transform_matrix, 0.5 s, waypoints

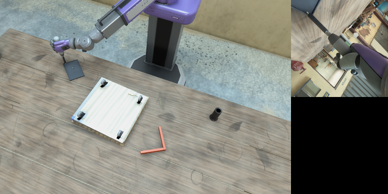R 541 -526 159, -36 -93 -4, 92 -35 -19, 0, tips 35 65 101, 19 32 75, 6 29 74, -9 26 68, -20 27 70. Base. Camera 1275 283 1107, -51 -14 -85, -35 94 5
matrix: -0.168 0.917 -0.362 0.541 0.104 -0.349 -0.931 -0.526 -0.980 -0.194 -0.037 0.159; gripper: 0.000; thumb: 0.035 0.065 0.101; index: 0.019 0.032 0.075; middle: 0.006 0.029 0.074; ring: -0.009 0.026 0.068; little: -0.020 0.027 0.070
base: 0.000 0.000 0.000

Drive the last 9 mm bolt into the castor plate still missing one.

matrix: -0.149 0.877 -0.457 0.534 0.130 -0.441 -0.888 -0.523 -0.980 -0.192 -0.048 0.159; thumb: 0.034 0.068 0.101; index: 0.019 0.032 0.073; middle: 0.005 0.029 0.074; ring: -0.009 0.029 0.052; little: -0.017 0.027 0.052
